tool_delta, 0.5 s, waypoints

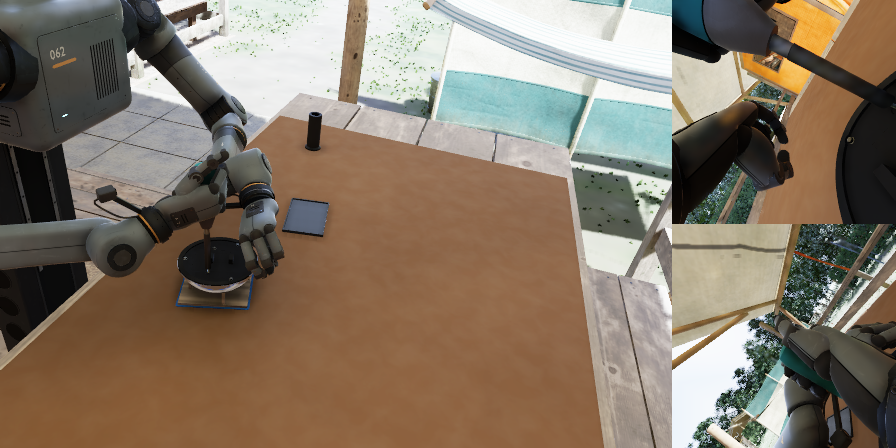R -167 446 845, 15 -32 94, 97 -14 -20, 0, tips 71 93 78, 24 39 89, 6 29 77, -12 27 71. L -54 610 745, 44 77 -47, 10 47 87, 1, tips 17 -34 108, 25 -59 109, 6 -43 75, -13 -40 66. Base. Camera 1478, 6 55 83, 99 -10 0

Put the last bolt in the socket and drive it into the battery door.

R496499499500499500500t496502502i500499492m500501494r500501494 L500500500500500500499t500500500i500500500m500500500r500500500 B500500500
